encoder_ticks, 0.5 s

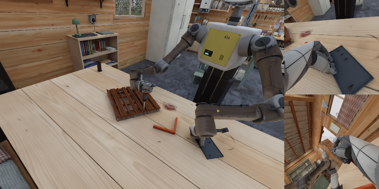R joints 38 13 -12 64 133 -66 -12, 659 24 232, -49 85 20, 84 40 36, 0, tips 25 82 121, 26 85 102, 6 45 77, -12 37 71. L joints 43 46 -49 82 92 -99 -78, 544 319 6, -18 29 -94, 53 83 16, 0, tips 18 -41 123, 19 -60 123, 7 -47 80, -11 -44 71. Torso joints 728. Base. Camera 1104 475 605, -50 -65 -57, -83 55 9
2485,2199,1912,2771,3558,1298,1911,0,25,82,121,26,85,102,6,45,77,-12,37,71,2540,2571,1496,2981,3096,923,1160,0,18,-41,123,19,-60,123,7,-47,80,-11,-44,71,728,0,0,2048

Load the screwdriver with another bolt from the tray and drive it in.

2485,2195,1915,2758,3561,1292,1909,0,28,96,109,25,78,100,6,46,73,-13,40,67,2543,2568,1493,2963,3092,922,1146,0,18,-44,123,19,-60,125,7,-47,80,-11,-43,72,728,0,0,2048
